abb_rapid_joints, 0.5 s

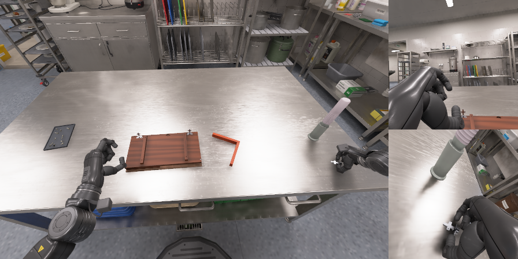R joints 33 86 -63 82 55 -28 55, 402 -636 1, 1 0 -100, 85 -53 0, 17, tips 17 24 106, 17 69 108, 6 44 74, -10 41 66, -22 39 59. L joints -21 39 -9 132 -51 -26 111, 417 219 154, 78 -41 -48, -62 -36 -70, 19, tips 17 -23 106, 17 -71 108, 7 -43 75, -10 -40 66, -22 -39 60. Torso joints 272. Base. Camera 99 -7 600, 67 -4 -74, -6 -100 0
T_ROB_R: MoveAbsJ [33.3,86.2,-62.8,82.2,55.2,-27.8,54.7], vmax, fine, tool0;
T_ROB_R: g_MoveTo 17.3;
T_ROB_R: Set_thumb [16.9,24.2,106.2];
T_ROB_R: Set_index [16.9,69.2,108.2];
T_ROB_R: Set_middle [5.9,43.7,74.2];
T_ROB_R: Set_ring [-10.0,40.7,66.1];
T_ROB_R: Set_little [-21.6,39.0,59.2];
T_ROB_L: MoveAbsJ [-20.6,38.6,-9.4,132.5,-50.5,-25.5,111.1], vmax, fine, tool0;
T_ROB_L: g_MoveTo 19.0;
T_ROB_L: Set_thumb [16.8,-23.0,106.5];
T_ROB_L: Set_index [16.8,-70.5,107.7];
T_ROB_L: Set_middle [6.6,-43.4,74.5];
T_ROB_L: Set_ring [-10.3,-39.9,66.2];
T_ROB_L: Set_little [-21.6,-39.1,59.7];
Set_torso [271.7];
Set_base [0.0,0.0,0.0];

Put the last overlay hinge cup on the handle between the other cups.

T_ROB_R: MoveAbsJ [32.9,85.4,-62.9,81.3,54.6,-27.2,54.9], vmax, fine, tool0;
T_ROB_R: g_MoveTo 17.4;
T_ROB_R: Set_thumb [17.0,23.8,107.0];
T_ROB_R: Set_index [16.8,69.2,108.1];
T_ROB_R: Set_middle [5.7,43.9,73.7];
T_ROB_R: Set_ring [-10.0,40.8,66.3];
T_ROB_R: Set_little [-21.6,39.3,59.0];
T_ROB_L: MoveAbsJ [-20.5,38.5,-9.5,132.5,-50.6,-25.7,111.0], vmax, fine, tool0;
T_ROB_L: Set_thumb [17.0,-22.5,106.5];
T_ROB_L: Set_index [16.7,-71.0,107.7];
T_ROB_L: Set_middle [6.6,-43.5,74.6];
T_ROB_L: Set_little [-21.5,-39.1,59.8];
Set_base [0.0,-0.1,0.0];
